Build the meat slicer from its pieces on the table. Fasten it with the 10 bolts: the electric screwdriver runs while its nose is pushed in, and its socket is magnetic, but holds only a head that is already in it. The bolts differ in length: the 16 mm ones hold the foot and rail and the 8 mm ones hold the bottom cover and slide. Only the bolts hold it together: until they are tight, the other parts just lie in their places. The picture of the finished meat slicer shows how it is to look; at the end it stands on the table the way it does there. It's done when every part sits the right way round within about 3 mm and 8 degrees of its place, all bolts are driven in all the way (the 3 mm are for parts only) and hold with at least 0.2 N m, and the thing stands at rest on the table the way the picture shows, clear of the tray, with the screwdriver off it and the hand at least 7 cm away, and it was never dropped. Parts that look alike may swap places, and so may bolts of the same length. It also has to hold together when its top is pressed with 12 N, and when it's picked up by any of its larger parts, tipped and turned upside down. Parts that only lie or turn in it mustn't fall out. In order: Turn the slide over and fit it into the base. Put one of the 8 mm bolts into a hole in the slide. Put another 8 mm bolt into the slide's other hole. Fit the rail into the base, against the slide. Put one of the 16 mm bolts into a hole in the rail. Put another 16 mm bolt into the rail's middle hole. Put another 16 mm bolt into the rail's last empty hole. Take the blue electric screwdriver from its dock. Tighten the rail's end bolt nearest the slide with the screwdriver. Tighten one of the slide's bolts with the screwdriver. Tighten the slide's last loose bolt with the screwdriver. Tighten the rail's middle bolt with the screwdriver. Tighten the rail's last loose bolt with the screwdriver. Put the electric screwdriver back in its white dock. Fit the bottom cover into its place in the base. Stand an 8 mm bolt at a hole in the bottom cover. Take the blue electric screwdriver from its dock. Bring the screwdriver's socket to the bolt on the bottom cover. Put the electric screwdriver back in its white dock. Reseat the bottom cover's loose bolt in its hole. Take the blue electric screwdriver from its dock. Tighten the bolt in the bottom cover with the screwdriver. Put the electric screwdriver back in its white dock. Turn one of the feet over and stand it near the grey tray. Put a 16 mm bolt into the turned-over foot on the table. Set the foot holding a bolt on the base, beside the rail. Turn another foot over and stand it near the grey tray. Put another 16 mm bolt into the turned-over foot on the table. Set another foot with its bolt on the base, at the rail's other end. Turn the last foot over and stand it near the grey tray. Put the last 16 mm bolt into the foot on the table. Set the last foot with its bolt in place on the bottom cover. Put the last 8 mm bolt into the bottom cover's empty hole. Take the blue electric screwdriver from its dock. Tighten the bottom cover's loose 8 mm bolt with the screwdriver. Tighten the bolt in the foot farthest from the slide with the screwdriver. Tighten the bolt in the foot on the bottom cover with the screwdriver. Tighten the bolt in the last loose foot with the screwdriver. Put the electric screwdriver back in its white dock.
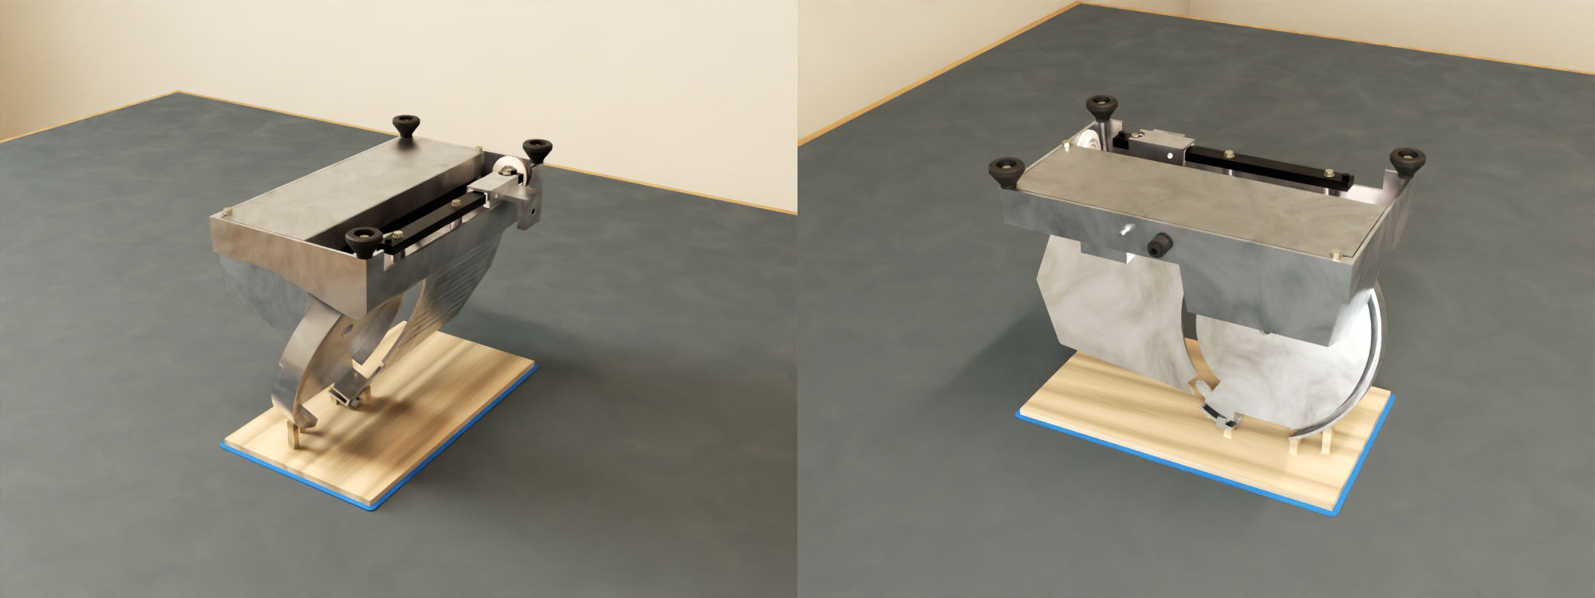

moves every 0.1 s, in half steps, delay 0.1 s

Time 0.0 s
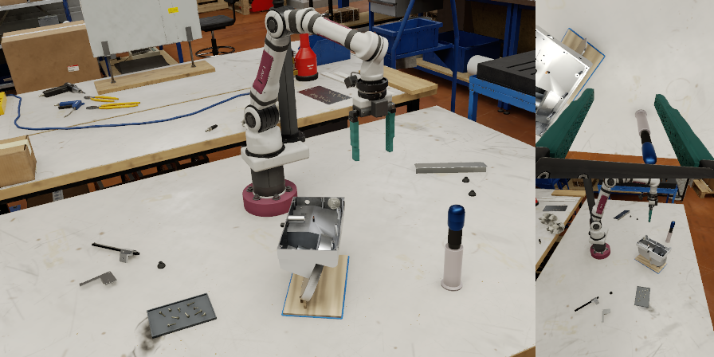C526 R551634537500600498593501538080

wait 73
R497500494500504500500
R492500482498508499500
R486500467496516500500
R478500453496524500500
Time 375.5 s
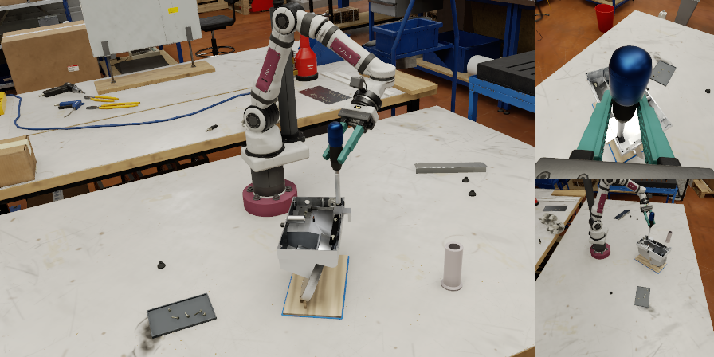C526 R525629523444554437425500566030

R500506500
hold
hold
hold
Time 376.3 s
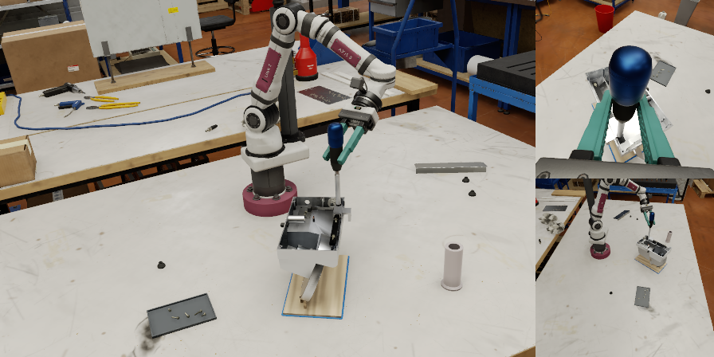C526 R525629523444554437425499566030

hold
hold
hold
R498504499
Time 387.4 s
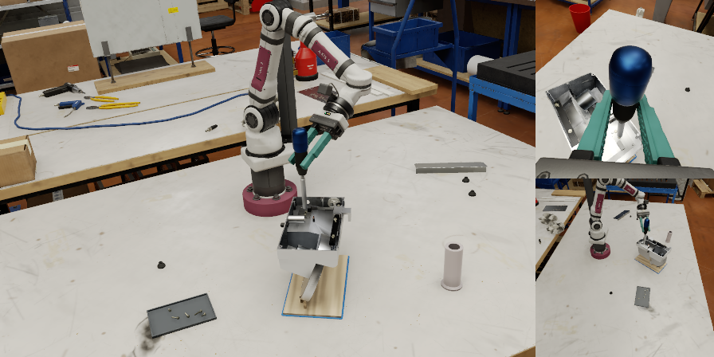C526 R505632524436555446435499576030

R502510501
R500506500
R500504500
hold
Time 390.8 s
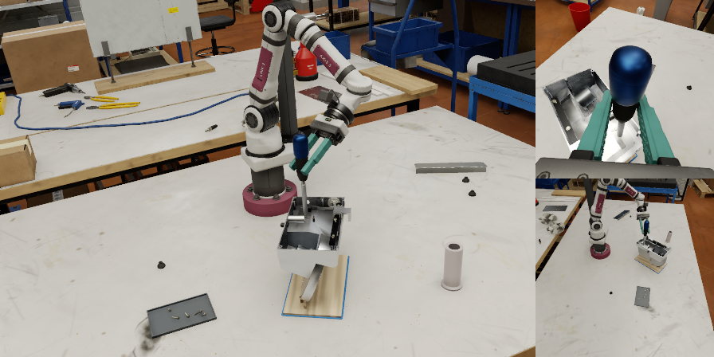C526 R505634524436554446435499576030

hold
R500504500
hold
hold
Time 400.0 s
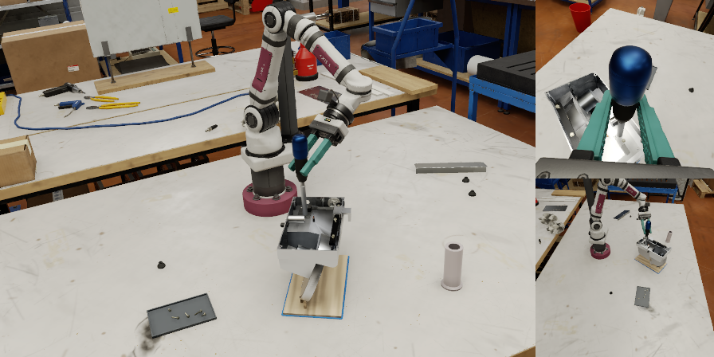C526 R505633521436555446435499576030

hold
hold
hold
hold
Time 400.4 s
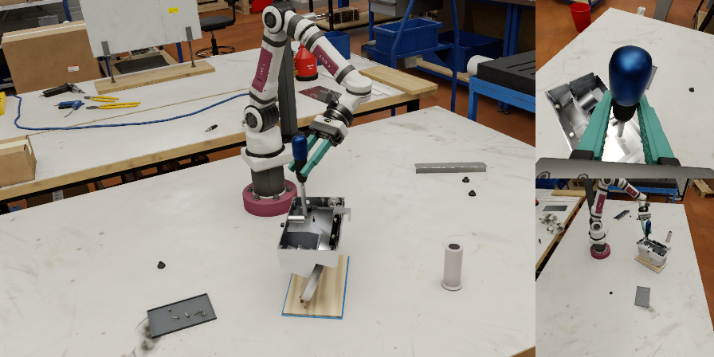C526 R505634521436555446435499576030

R500498500
R500502500
R502506501
R502508501
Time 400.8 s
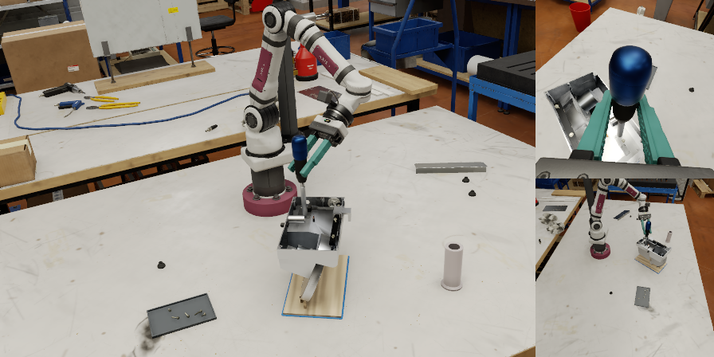C526 R505634521436555446435499576030

R500508500
hold
hold
R499506502
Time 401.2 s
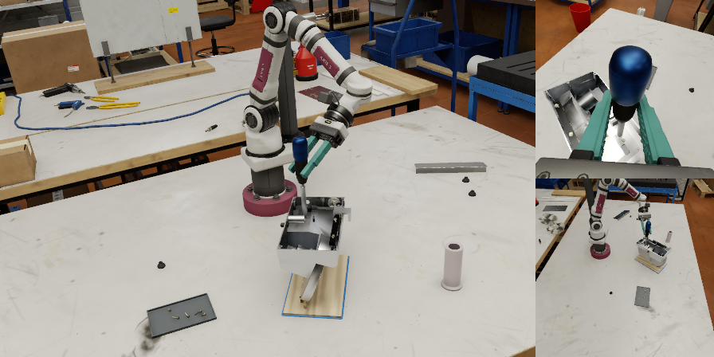C526 R505634521436554446435498576030

hold
hold
hold
hold
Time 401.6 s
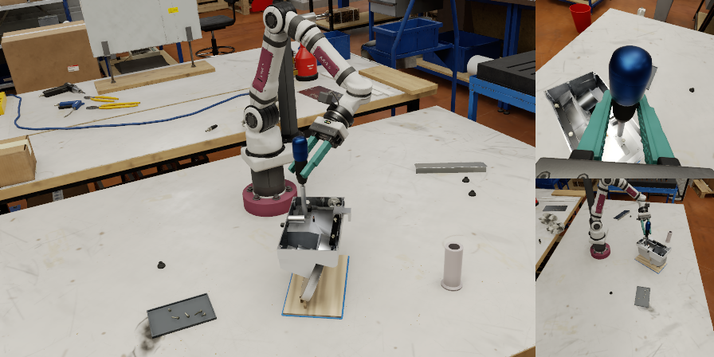C526 R505634521436554446435499576030

R499508502
hold
hold
R498504499
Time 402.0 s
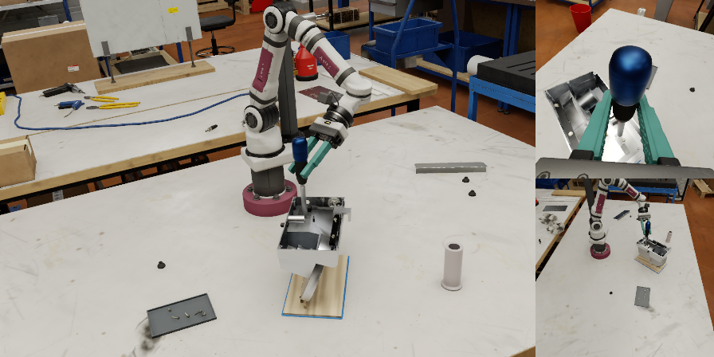C526 R505635521436554446435499576030

hold
hold
hold
hold
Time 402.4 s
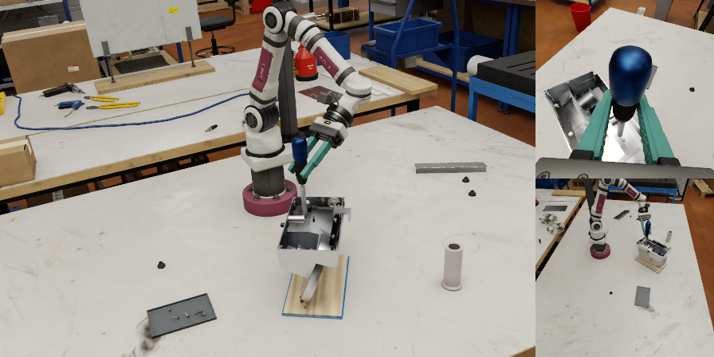C526 R505635521436555446435499576030

hold
R499506502
hold
R500506500
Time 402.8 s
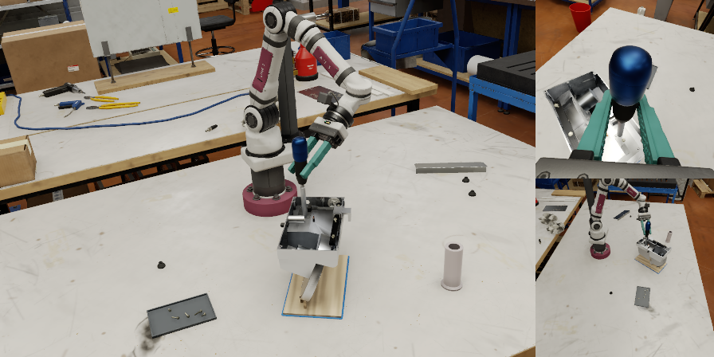C526 R505635521436554446435499576030

hold
R500508500
hold
hold
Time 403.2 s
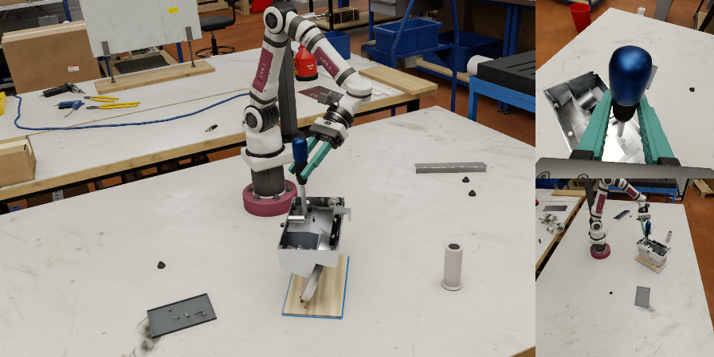C526 R505635521436554446435499576030

hold
hold
hold
R499506502
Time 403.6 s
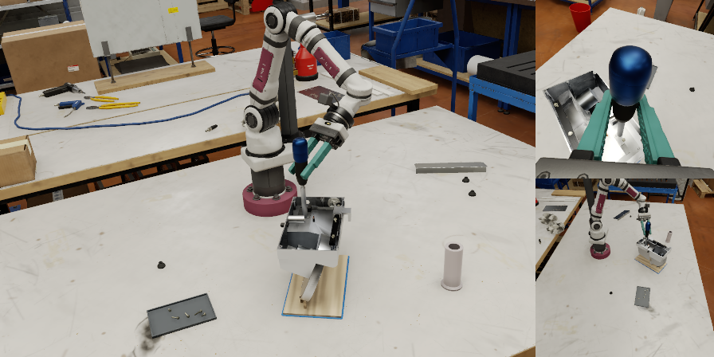C526 R505635521436554445434499576030

R499506502
hold
hold
hold
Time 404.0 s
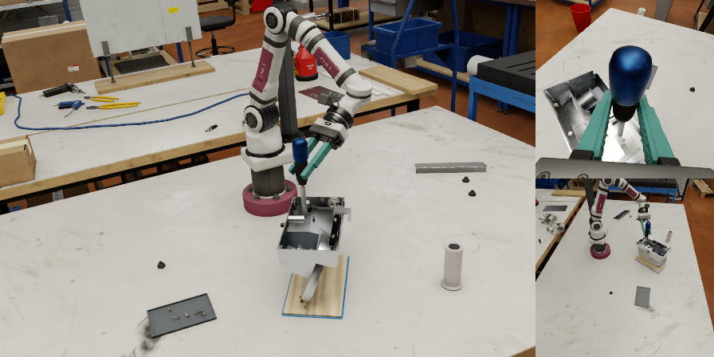C526 R505635521436554446435499576030

R499508502
hold
R500506500
hold
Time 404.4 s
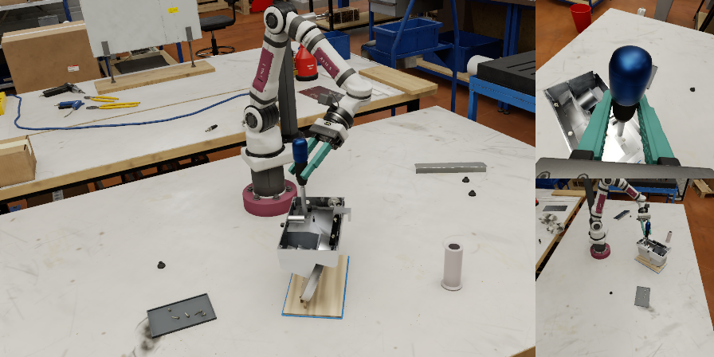C526 R505635521436554446435499576030

hold
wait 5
R499504502
R499502502
R500498500
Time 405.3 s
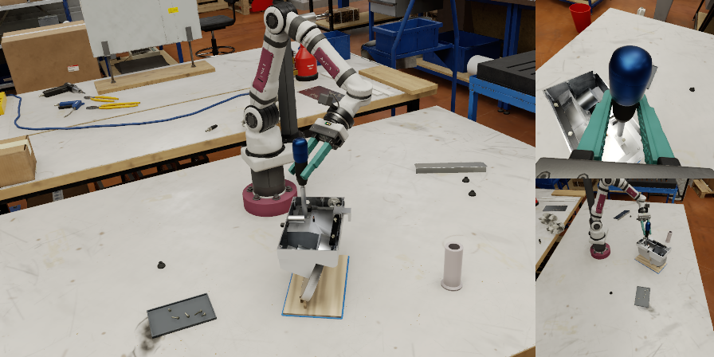C526 R505635521436554446435499576030

R500490500
R500480500
R501468498
R509462491500496500500
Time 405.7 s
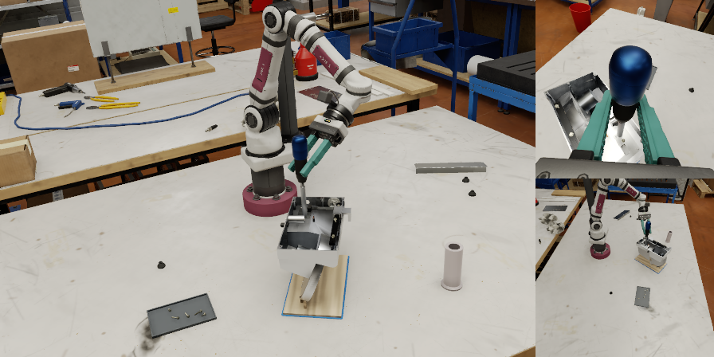C526 R505632521436555446435499576030

R520458481500490500500
R534456468500484500500
R548458455497480501500
R552464451497476501500
